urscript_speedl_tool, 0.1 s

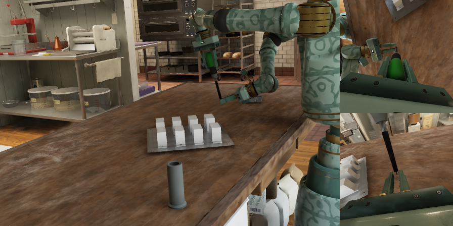R 212 400 1711, -90 36 26, 28 0 96, 15. L 168 236 1724, 20 98 -7, -78 20 59, 34. Base. Camera 476, -2 25 97, 100 7 0

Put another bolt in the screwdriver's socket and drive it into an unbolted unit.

speedl(in_tool([0.000, 0.000, 0.000, 0.00, 0.00, 0.00]), a=5) # right
rq_move(221) # right
speedl(in_tool([-0.002, 0.006, -0.005, 0.00, 0.00, 0.00]), a=5) # left
rq_move(253) # left
set_base([0.000, 0.000, 0.00])
